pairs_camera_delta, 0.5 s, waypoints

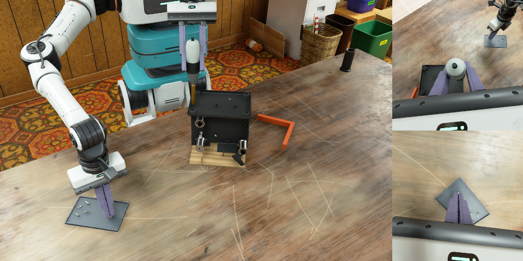R -232 214 959, 3 79 61, -85 34 -40, 2. L -8 -172 976, 2 100 5, -100 2 -2, 37. Base. Camera 798, -1 -78 -63

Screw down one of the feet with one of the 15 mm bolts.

R: position x=+36 y=-43 z=-2 rotation rx=-7.5 ry=+1.9 rz=-13.2 grip=-2 | L: position x=+0 y=+4 z=+3 rotation rx=+0.3 ry=+0.0 rz=+0.0 grip=-10 | base forward=+0 left=+0 turn_left=+0.0
